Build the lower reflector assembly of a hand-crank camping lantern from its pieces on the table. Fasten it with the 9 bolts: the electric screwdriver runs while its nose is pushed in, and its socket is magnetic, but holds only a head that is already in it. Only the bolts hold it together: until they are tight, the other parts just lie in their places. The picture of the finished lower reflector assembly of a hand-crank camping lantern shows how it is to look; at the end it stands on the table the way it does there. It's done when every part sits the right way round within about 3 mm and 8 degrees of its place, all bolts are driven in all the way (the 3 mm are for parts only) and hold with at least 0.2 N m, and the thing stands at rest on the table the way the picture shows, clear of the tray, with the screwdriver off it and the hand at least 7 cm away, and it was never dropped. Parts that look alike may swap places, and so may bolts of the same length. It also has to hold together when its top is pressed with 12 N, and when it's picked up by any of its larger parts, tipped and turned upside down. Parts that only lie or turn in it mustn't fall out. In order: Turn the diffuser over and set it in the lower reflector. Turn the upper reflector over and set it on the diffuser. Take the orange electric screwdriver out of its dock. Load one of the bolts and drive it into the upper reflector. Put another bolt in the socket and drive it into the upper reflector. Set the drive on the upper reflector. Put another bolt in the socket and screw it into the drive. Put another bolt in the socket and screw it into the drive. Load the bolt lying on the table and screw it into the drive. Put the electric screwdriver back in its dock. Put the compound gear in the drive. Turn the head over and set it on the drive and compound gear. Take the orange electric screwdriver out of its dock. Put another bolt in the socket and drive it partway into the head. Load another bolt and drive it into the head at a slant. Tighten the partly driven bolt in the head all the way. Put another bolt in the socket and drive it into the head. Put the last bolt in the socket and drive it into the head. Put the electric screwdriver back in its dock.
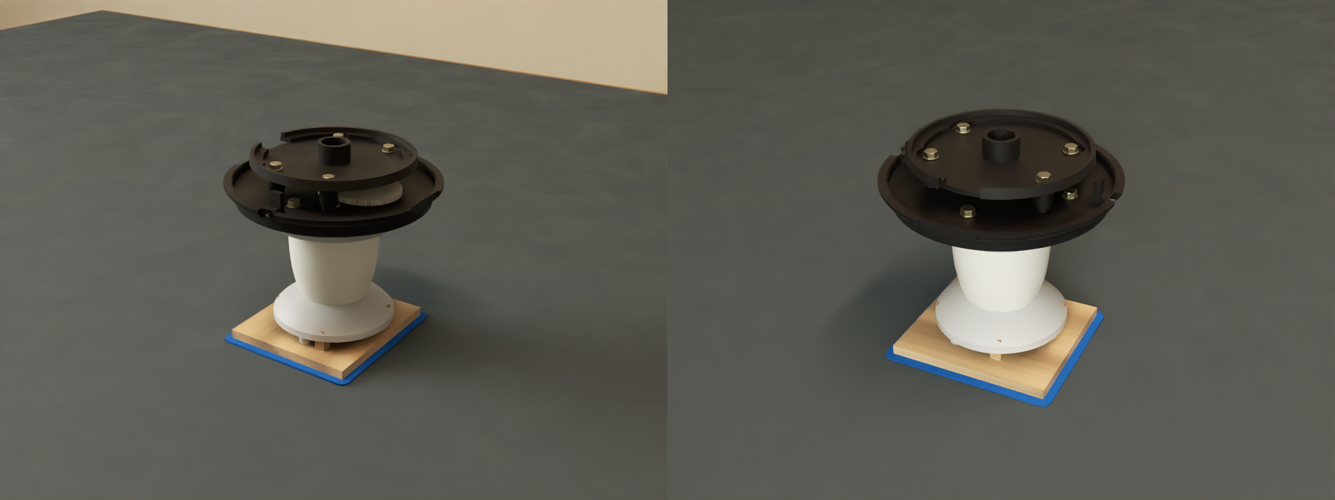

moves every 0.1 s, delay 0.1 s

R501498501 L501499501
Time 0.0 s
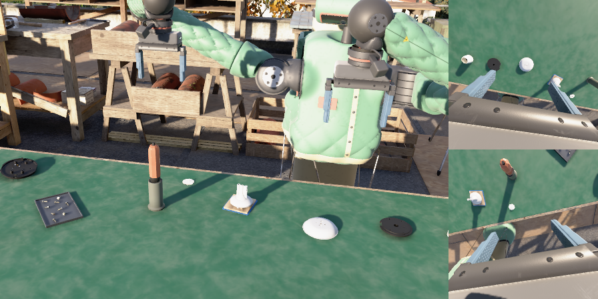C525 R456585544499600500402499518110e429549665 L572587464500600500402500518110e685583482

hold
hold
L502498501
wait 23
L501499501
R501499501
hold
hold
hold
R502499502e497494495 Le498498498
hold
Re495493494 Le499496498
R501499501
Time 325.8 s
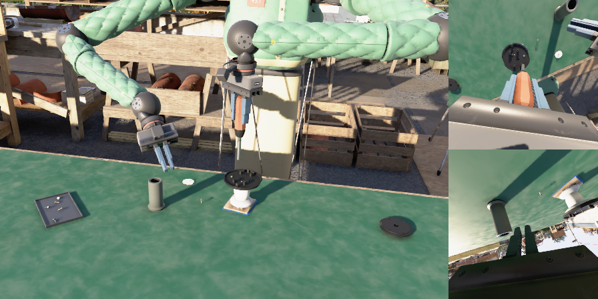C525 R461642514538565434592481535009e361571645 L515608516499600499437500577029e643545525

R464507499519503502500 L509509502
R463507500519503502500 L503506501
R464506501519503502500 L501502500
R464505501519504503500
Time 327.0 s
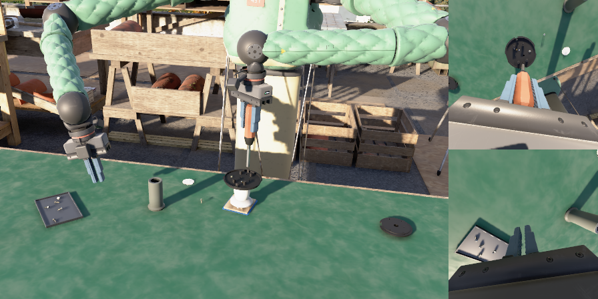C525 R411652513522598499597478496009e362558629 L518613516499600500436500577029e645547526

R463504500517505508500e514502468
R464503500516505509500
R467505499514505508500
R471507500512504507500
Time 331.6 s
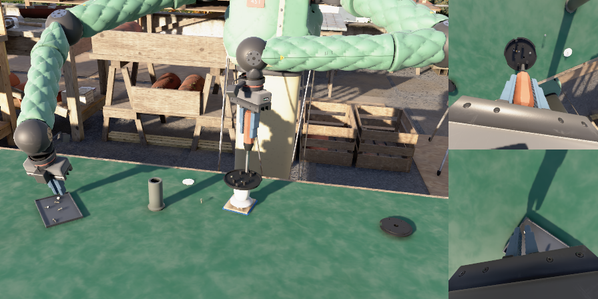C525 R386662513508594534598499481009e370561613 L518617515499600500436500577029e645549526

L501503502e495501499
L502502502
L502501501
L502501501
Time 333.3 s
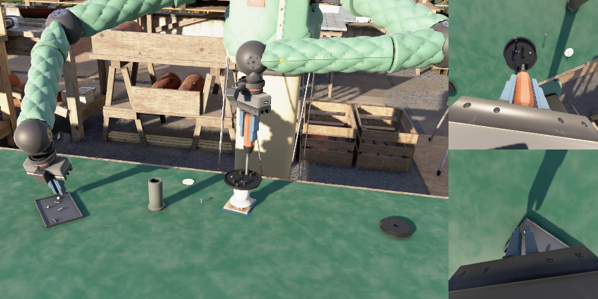C525 R386662513508594534598499481009e370561613 L518619516499600500436500577029e645550526

L501501501
hold
hold
L501501500
hold
L501501501
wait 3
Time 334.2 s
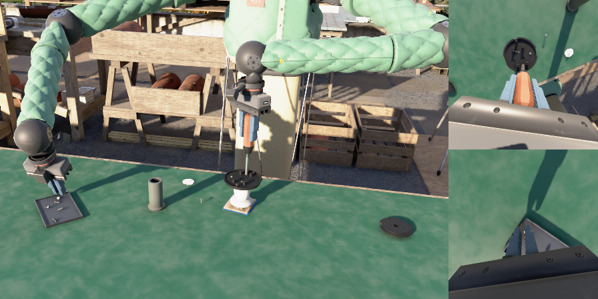C525 R386662513508594534598499481009e370561613 L518619515499600499436500577029e644550526

hold
hold
hold
hold
L501502502
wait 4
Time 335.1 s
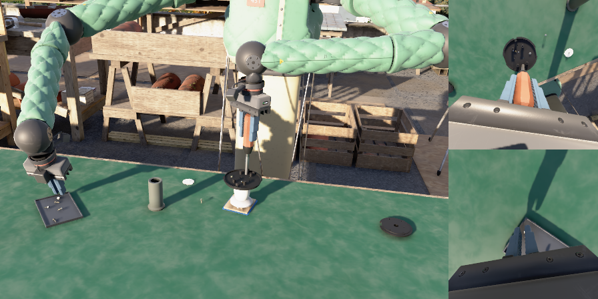C525 R386662513508594534598499480009e370561613 L518619516499600500436500577029e644550526

hold
L502502501
hold
hold
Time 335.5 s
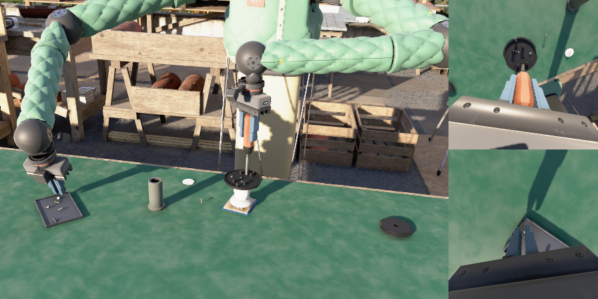C525 R386662513508594534598499481009e370561613 L518619516499600499436500577029e645550526

hold
L501501501
L501500500
L500498501
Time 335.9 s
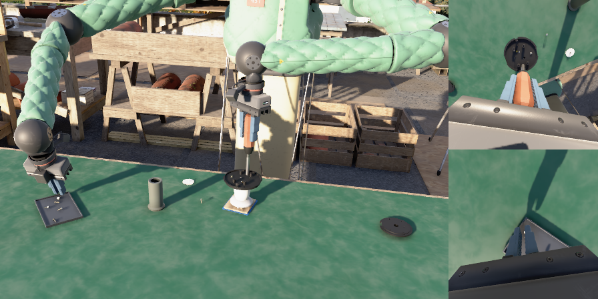C525 R386662513508594534598499481009e370561613 L518619515500600500436500577029e644550526

L501498502
L501498501
L501498501
hold
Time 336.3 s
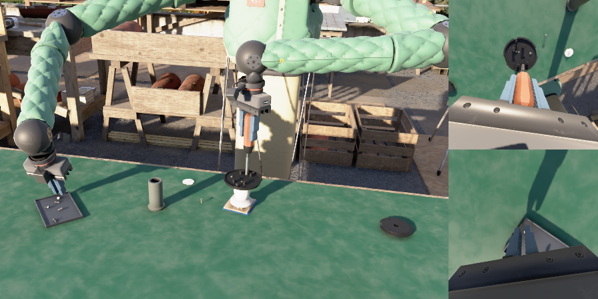C525 R386662513508594534598499480009e370561613 L518619515499600500436500577029e645550526

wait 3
L501499501
L501500501
L502501501
L502502501
L502503501
L501503501
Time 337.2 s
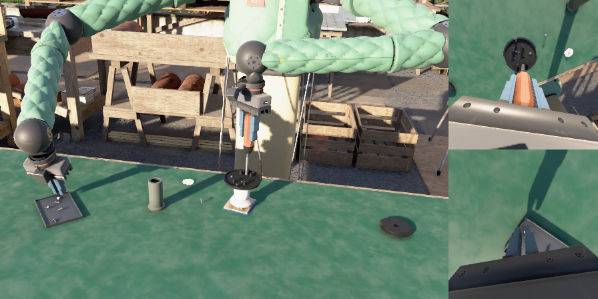C525 R386662513508594534598499480009e370560613 L518619515499600500436500577029e645550526

L501503501
hold
hold
hold
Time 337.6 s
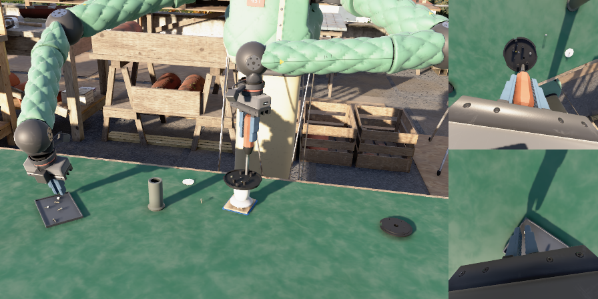C525 R386662513508594534598499481009e370561613 L518619516499600500436500577029e644550526

hold
hold
hold
hold
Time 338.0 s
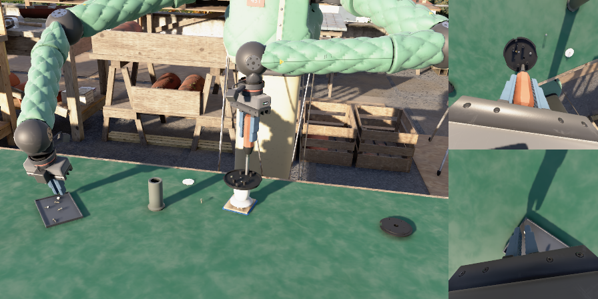C525 R386662513508594534598499480009e370561613 L518619515499600500436500577029e644550526

hold
L502500501
L502498501
L502498501
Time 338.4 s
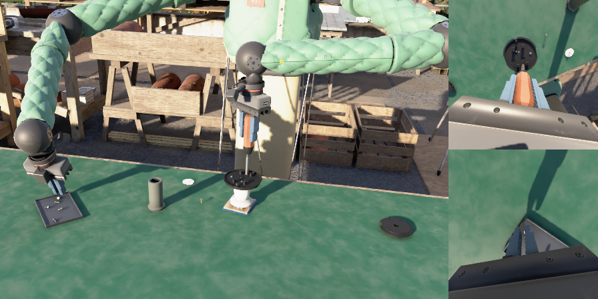C525 R386662513508594534598499481009e370561613 L518619515499600500436500577029e645550526

hold
L501499501
hold
hold
hold
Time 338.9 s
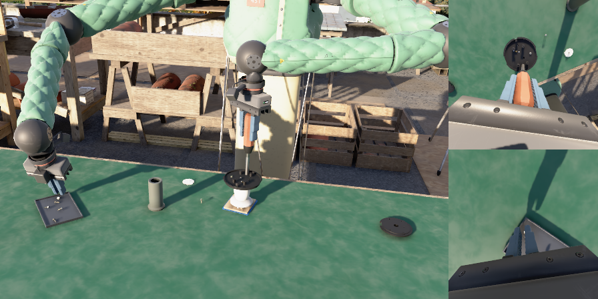C525 R386662513508594534598499481009e370561613 L518619515499600500436500577029e645550526

hold
L501500501
L501501502
L502502502
L502503501
L501503501
hold
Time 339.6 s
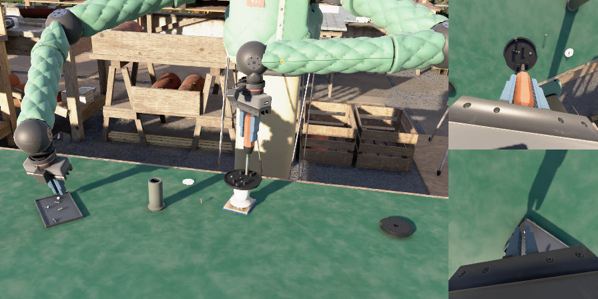C525 R386662513508594534598499480009e370561613 L518619516499600500436500577029e645550526

hold
L502502501
hold
hold
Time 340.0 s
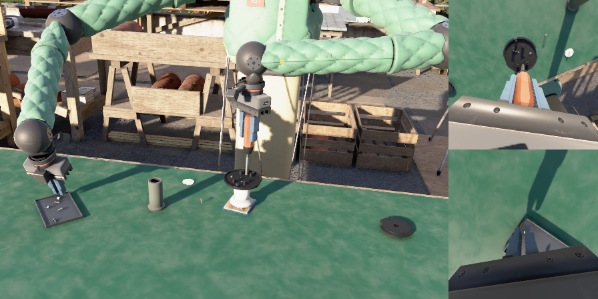C525 R386662513508594534598499481009e370561613 L518619516499600499436500577027e645550526

L501502501
hold
hold
L501501501
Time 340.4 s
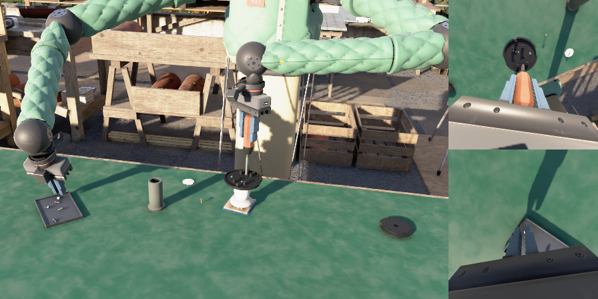C525 R386662513508594534598499481009e370561613 L518619516499600500436500577029e645550526

L501499501
L501498502
L501498501
hold
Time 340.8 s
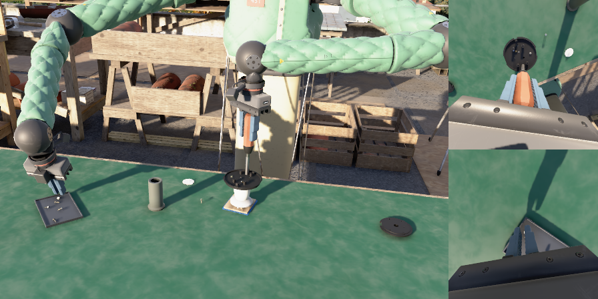C525 R386662513508594534598499481009e370561613 L518619516499600500436500577029e644550526

hold
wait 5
L501501501
L501502501
L501502501
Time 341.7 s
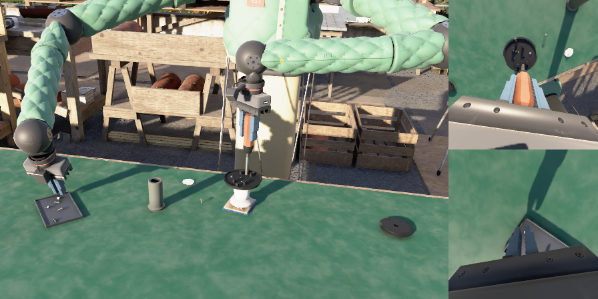C525 R386662513508594534598499480009e370561613 L518619516499600500436500577029e644550526

L502502501
L502503501
hold
L501502501
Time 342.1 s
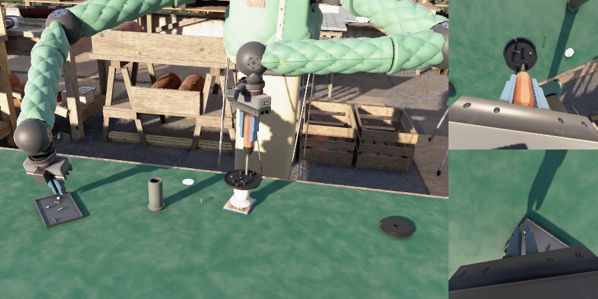C525 R386662513508594534598499480009e370561613 L518619516499600499436500577029e645550526

hold
hold
L501502501
hold
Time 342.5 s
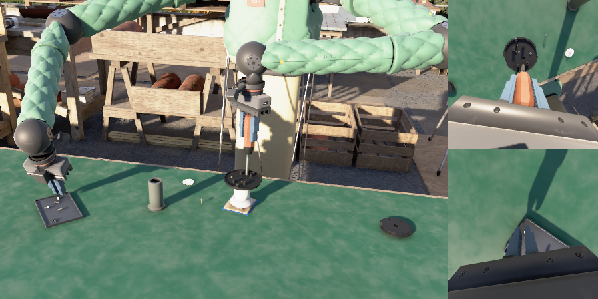C525 R386662513508594534598499481009e370561613 L518620516499600500436500577029e645551526

L501501501
hold
L502500501
L501498501
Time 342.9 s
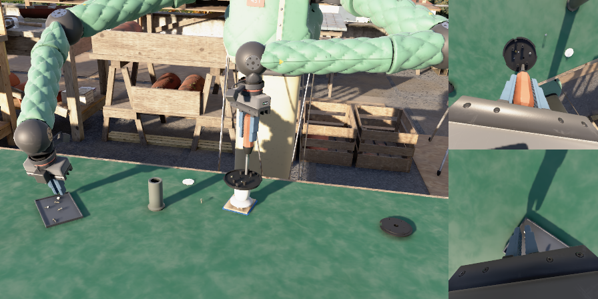C525 R386662513508594534598499481009e370561613 L518619516499600500436500577029e644550526

L501498501
L501498501
hold
hold
hold
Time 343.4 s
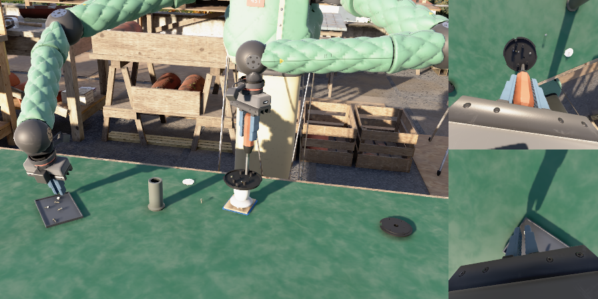C525 R386662513508594534598499480009e370561613 L518619516499600500436500577029e645550526

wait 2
L501500501
hold
L501501501
L502503501
L502503501
L501503501
hold
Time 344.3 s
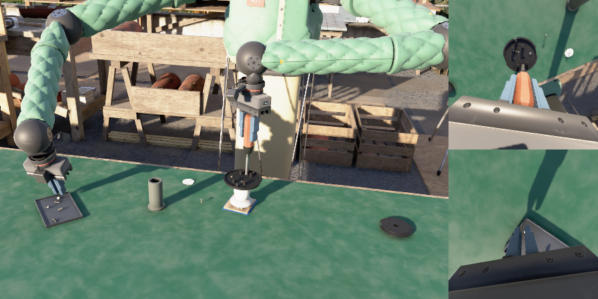C525 R386662513508594534598499480009e370561613 L518619516499600499436500577029e645551526

hold
hold
hold
hold
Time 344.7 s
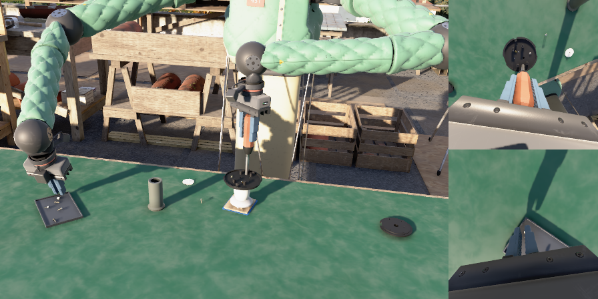C525 R386662513508594534598499481009e370561613 L518620516499600500436500577029e644551526

hold
L501502501
hold
L501501500
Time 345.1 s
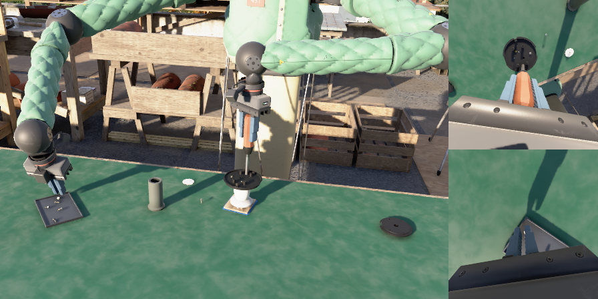C525 R386662513508594534598499481009e370561613 L518620516499600500436500577029e644551526

L501499500
L501498501
L502498501
hold
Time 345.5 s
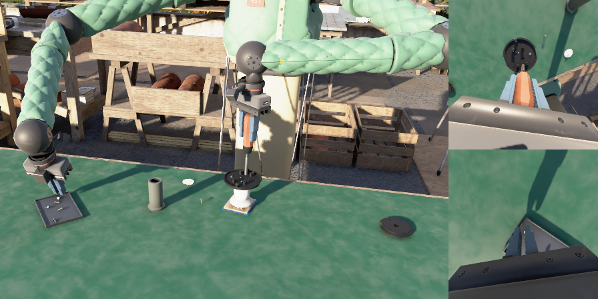C525 R386662513508594534598499481009e370561613 L518619515499600499436500577029e645550526

hold
hold
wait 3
L500500502
L500501502
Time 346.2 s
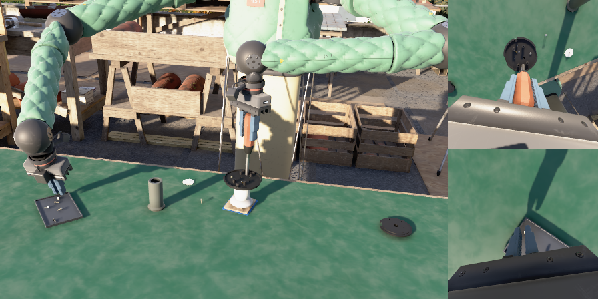C525 R386662513508594534598499480009e370560613 L518619515499600500436500577029e644550526

L501502501
L502503501
L502503501
hold
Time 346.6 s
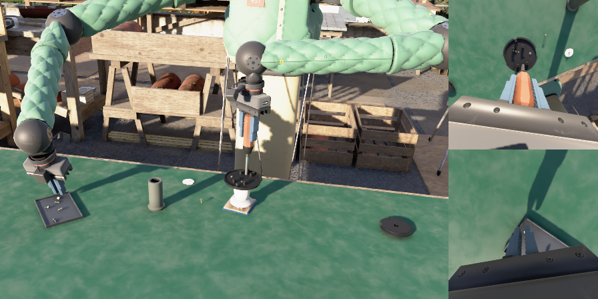C525 R386662513508594534598499480009e370561613 L518619516499600499436500577028e645551526

hold
L501502501
hold
hold
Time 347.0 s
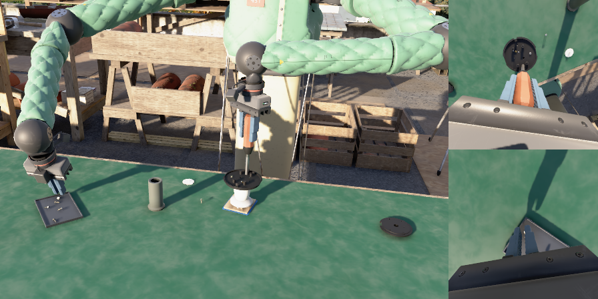C525 R386662513508594534598499481009e370561613 L518620516499600499436500577029e645551526

hold
L502498501500500500500
hold
hold
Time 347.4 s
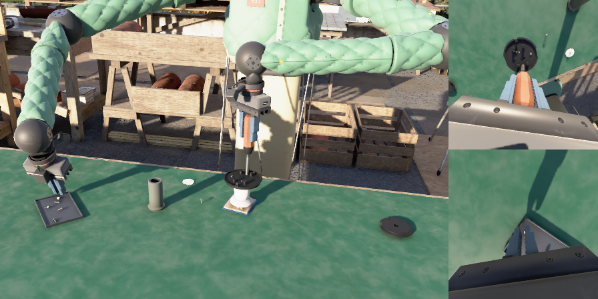C525 R386662513508594534598499481009e370561613 L518619515499600499436500577029e645551526

hold
hold
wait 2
L501499501
L501498501
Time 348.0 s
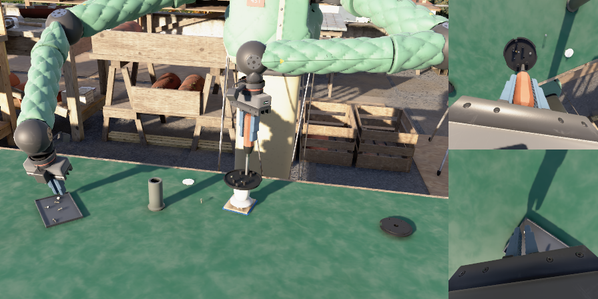C525 R386662513508594534598499480009e370561613 L518619516499600499436500577029e645551526

hold
hold
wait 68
L501493501
L501486501
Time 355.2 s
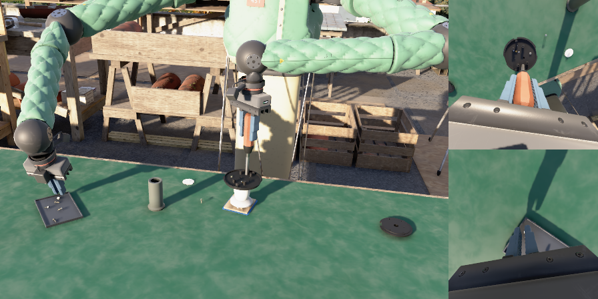C525 R386662513508594534598499481009e370561613 L518618516499600499436500577029e645550526

L501481501
L501481501
L501486501
hold
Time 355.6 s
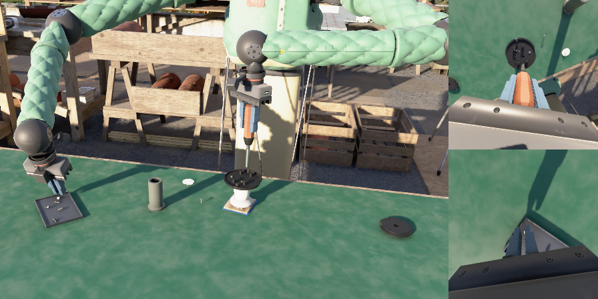C525 R386662513508594534598499480009e370560613 L518611516499600499436500577029e645547526

L501497500
hold
hold
hold
hold
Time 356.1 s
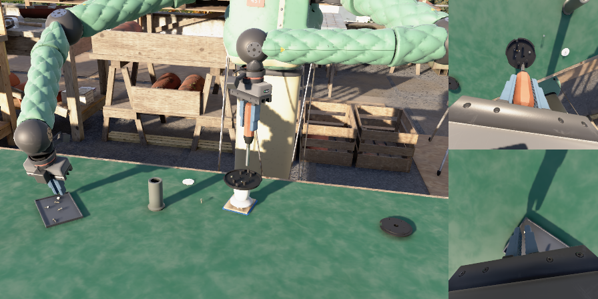C525 R386662513508594534598499481009e370560613 L518611515499600499436500577029e645547525

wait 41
R502498501501500500500
R502499501502500500500
R501500501503500500500
R501501502503499499500
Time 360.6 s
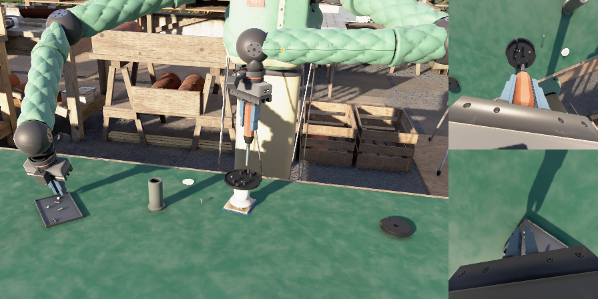C525 R386662513508593536598499480009e371561612 L518611515499600499436500577029e645547525

R502502501502499499500
R502503501501500500500
R501502501
R501501501
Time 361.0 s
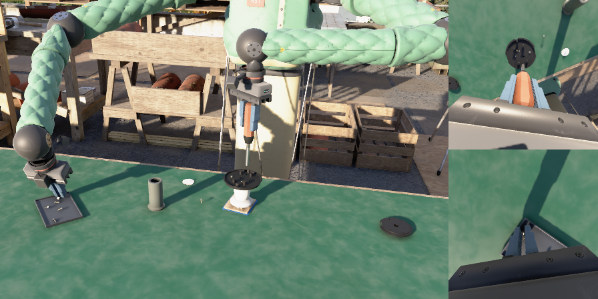C525 R386664513509592538598498481009e372562610 L518611515499600499436500577029e645547525

R501498501
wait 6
R501498501500500500491
hold
hold
hold
hold
hold
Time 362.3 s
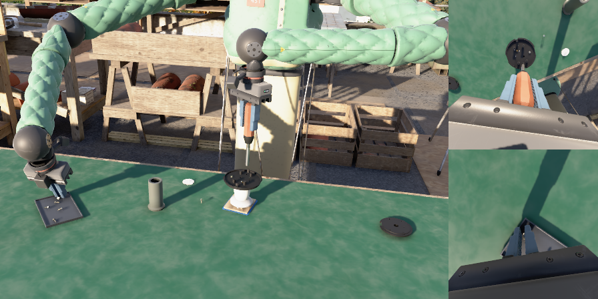C525 R386664513509592538598498481009e372562610 L518611515499600499436500577029e645547525

hold
hold
hold
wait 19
R501496501
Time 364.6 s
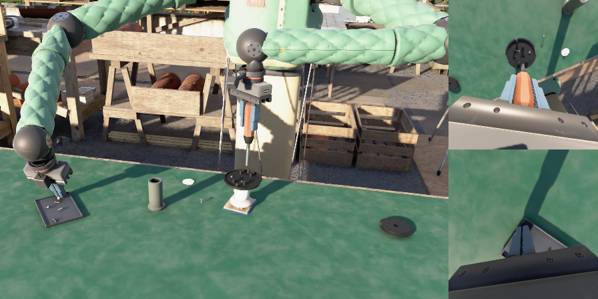C525 R386664514509592538598498481002e372562610 L518611515499600499436500577029e645547525

R501493501
R502488501499500500500
R506483501498499499500
R513479502496498498500
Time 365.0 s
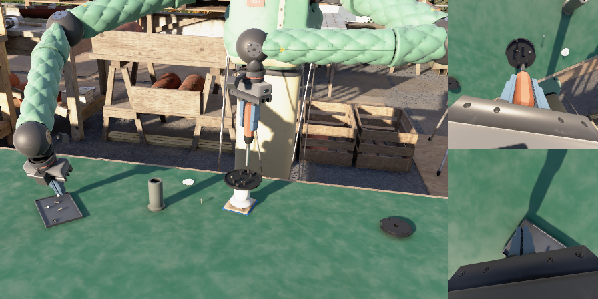C525 R387660513509593537598497482002e371561612 L518611515499600499436500577029e645547525

R523476502492497497500
R531475501489496495500 L500497501500498500500
R538477500487496494500 L497496500500495500500
R541480500485495493500e494497511 L495495499500491500500
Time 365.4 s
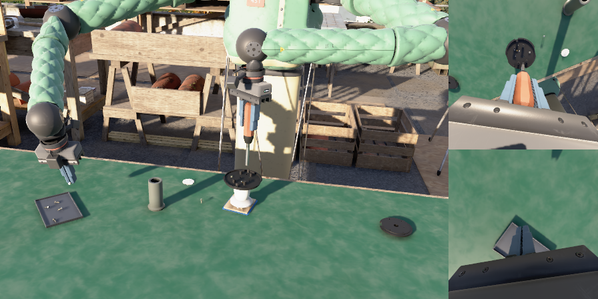C525 R400650513513596523599489488002e366557620 L517611515499600499433500574029e644547525

R542482499484494493500 L492494498500487500500
R543484499484495494500 L489493497500485500500
R544486499484495495500 L488493497500484500500
R545486499484494495500 L488492497500483500500
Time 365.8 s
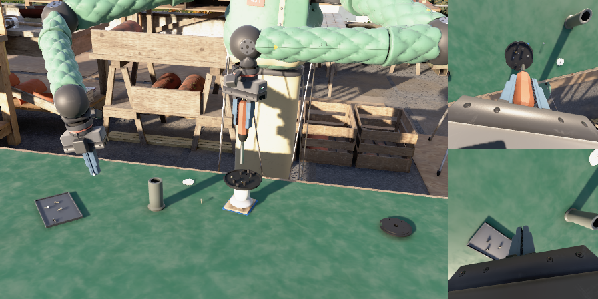C525 R418644512520598500598480500002e362556628 L512609514500600499419500558029e639548524

R545487500483494495500e499504505 L488492497499483500500
R544487499483494496500 L488492496499483500500
R543487500483495497500 L488491496500483501500
R543489500483495497500 L488492497500483501500
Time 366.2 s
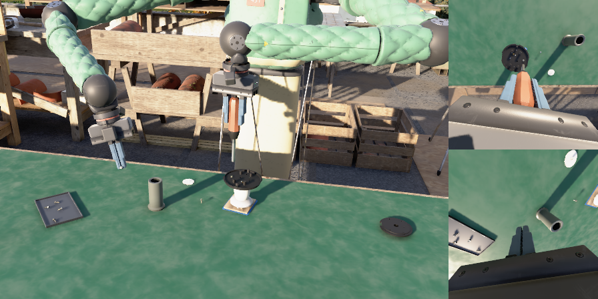C525 R437638512526594478596477515002e361557632 L507606512500600499406500535029e633548523

R542490500483495497500 L488492497500482500500e482500496
R541492499483495498500 L488492497500482500500
R543494500482495499500 L488491496500483500500
R543495501482495500500 L488492497500483500500
